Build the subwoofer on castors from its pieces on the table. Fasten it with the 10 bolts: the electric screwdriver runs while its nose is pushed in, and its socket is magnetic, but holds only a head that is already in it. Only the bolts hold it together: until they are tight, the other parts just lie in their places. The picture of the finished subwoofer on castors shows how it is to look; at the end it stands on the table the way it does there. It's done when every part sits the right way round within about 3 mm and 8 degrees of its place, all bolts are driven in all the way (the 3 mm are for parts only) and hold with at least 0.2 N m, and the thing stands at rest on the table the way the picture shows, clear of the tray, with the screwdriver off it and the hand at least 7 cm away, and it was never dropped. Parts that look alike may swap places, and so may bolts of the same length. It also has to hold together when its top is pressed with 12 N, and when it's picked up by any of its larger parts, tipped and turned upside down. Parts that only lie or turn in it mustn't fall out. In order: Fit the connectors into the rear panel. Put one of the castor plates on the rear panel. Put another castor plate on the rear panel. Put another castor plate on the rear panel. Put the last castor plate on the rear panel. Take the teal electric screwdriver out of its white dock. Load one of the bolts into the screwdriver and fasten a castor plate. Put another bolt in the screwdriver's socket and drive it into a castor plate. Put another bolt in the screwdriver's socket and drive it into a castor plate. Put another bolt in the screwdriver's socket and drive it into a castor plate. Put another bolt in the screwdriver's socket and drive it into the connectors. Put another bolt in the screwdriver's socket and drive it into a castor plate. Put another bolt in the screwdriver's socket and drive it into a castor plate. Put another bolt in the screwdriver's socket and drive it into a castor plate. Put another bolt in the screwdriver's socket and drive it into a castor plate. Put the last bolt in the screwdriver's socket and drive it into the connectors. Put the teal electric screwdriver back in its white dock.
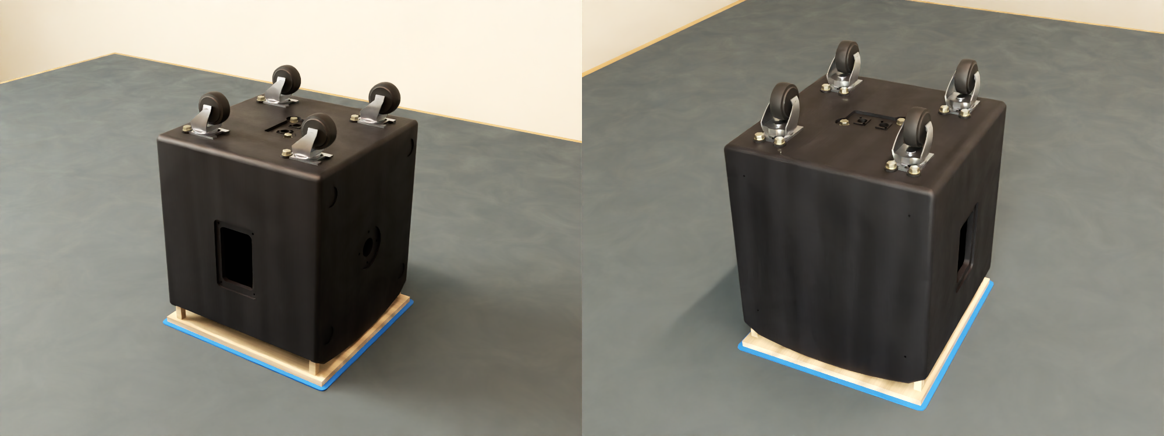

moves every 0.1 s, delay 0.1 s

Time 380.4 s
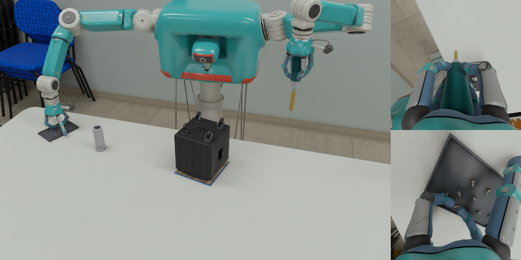C533 R344729615499600500420500441009t500489611i597500608m500511611r404500608e367625661 L582631539500600501516501401027t500520622i520500622m500480622r479500622e638598580

R500501501t500505500m500495500 Li459502462m498541466r542502462
R500501501t500505500m500495500 Li459502462m498541466r542502462
Rt500505500m500495500 Li459502462m498541466r542502462
Rt500500499i499500501m500498499 Li459502462m498541466r542502462
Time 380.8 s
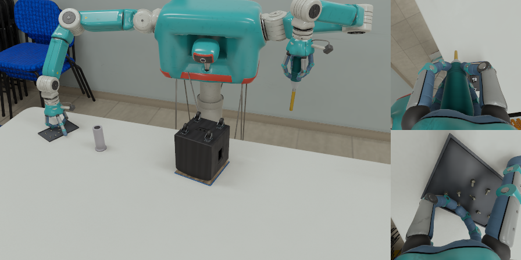C533 R344729615499600500420500441000t500495611i597500608m500506611r404500608e367625661 L582631539500600501516501401027t500520622i520500622m500480622r479500622e638598580

Rt500502498i497500503m500495496r504500503 Li459502462m498541466r542502462
Rt500502497i495500504r505500504 Li459502462m498541466r542502462
Rt500503498i495500504m500495497r505500504 Li459502462m498541466r542502462
Ri495500504r505500504 Li459502462m498541466r542502462
